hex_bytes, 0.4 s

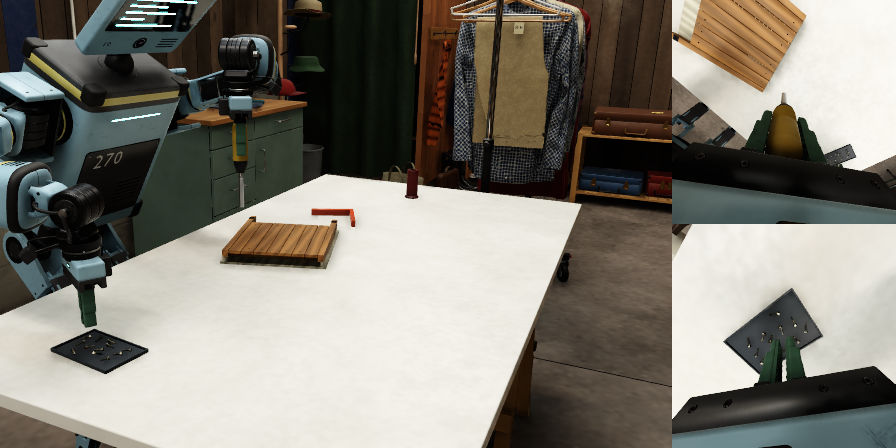R -437 508 1078, 0 100 0, -57 0 82, 7. L -214 267 1476, 0 100 0, 23 0 -97, 34. Base. Camera 1328, 0 29 96, 100 -2 0

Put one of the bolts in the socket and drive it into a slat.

7EB7E79B87FE814718EC0800800800800800800C6E800800800
